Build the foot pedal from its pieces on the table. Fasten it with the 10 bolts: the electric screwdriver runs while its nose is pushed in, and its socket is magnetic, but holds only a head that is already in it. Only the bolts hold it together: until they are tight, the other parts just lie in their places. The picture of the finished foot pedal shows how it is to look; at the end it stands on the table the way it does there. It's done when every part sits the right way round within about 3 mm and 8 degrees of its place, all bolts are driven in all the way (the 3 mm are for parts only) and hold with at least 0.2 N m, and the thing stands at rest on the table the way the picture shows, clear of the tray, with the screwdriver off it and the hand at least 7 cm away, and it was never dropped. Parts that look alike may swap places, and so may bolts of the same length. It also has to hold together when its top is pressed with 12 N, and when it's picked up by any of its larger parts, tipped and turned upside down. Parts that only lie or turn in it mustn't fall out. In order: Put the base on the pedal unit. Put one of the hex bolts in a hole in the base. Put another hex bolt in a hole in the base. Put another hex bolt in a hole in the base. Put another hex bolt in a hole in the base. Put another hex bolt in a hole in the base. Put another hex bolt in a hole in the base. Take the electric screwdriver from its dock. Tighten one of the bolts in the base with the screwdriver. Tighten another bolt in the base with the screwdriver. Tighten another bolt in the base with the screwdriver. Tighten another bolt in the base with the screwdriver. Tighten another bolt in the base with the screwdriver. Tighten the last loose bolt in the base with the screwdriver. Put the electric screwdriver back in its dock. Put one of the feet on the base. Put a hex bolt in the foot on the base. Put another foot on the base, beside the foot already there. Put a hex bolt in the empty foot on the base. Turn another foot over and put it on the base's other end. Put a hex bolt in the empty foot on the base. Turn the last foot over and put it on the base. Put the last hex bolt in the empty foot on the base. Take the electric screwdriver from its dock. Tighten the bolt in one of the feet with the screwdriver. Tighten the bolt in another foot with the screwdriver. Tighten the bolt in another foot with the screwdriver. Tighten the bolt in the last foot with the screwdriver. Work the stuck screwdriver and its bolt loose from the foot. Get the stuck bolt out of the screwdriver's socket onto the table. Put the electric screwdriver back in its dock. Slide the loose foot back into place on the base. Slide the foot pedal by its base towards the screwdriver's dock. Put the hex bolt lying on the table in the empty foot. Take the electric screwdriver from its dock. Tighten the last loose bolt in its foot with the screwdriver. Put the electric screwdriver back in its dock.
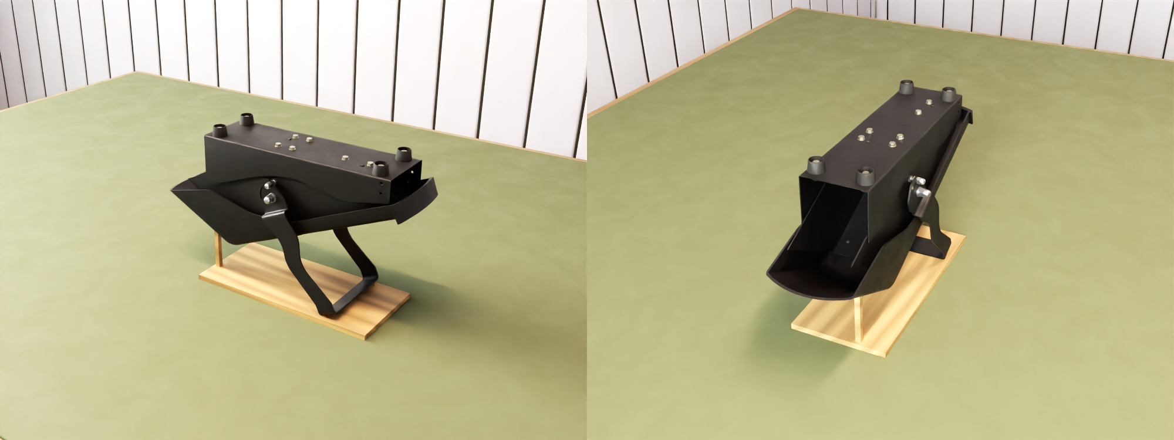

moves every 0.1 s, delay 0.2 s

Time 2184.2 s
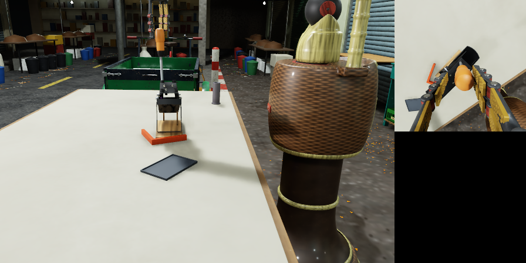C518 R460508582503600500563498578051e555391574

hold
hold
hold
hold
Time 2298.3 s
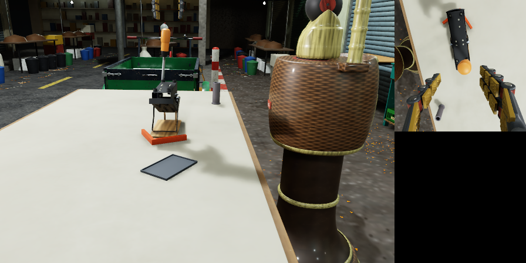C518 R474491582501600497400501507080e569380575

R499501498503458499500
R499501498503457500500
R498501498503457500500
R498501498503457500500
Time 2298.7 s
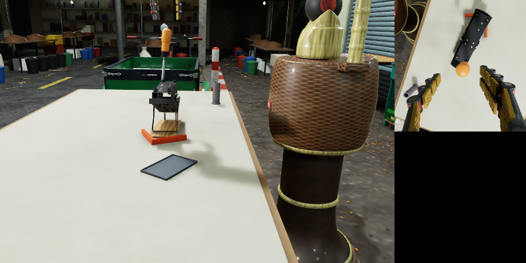C518 R473492582503600501413503450080e565382574

R497501498503457501500
R498501498502458501500
R499501499502459502500
R499501499502461502500
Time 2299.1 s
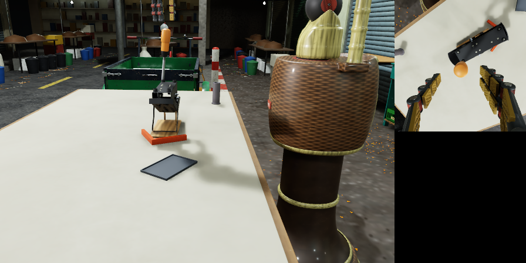C518 R470493582501600506457506410080e564383572

R498503499501464502486
R499507500501473501500
R499511501500482501500
R500513502500490501500
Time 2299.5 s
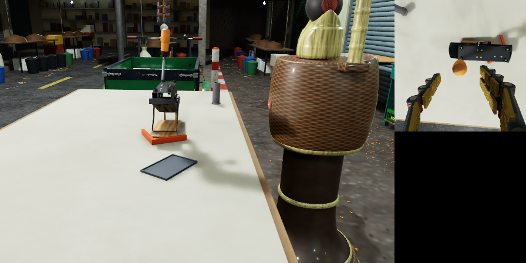C518 R468494582495600507508507401080e566382571

R500514503500495501500
R500515503
R501516502
R501516502
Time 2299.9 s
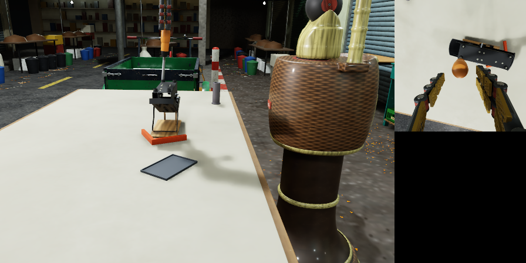C518 R467500582494600507521508403066e565383571

R501515502
R501514502
R502513502
R501511502
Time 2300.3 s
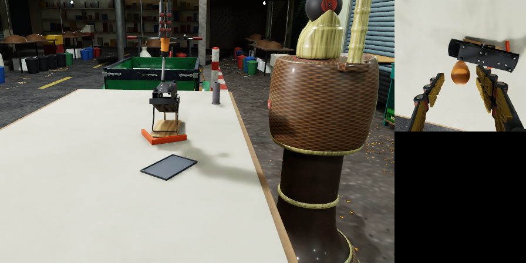C518 R467507583494600507521508402066e562385571

R501509502
hold
R501501501
hold
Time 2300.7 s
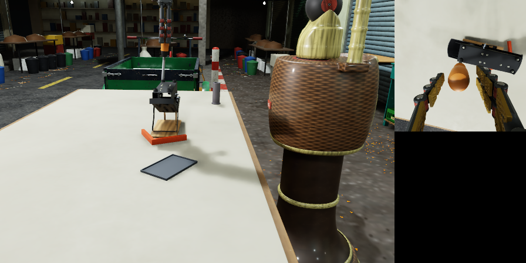C518 R467512583494600507521508402066e560386571

hold
hold
hold
hold
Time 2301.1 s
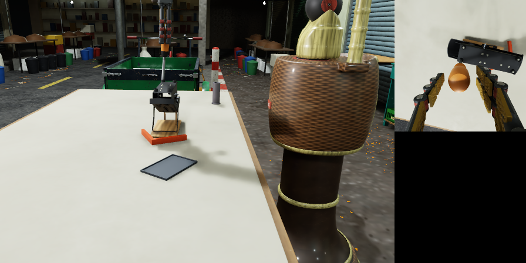C518 R467512583493600507521508402066e560386571

hold
hold
hold
hold
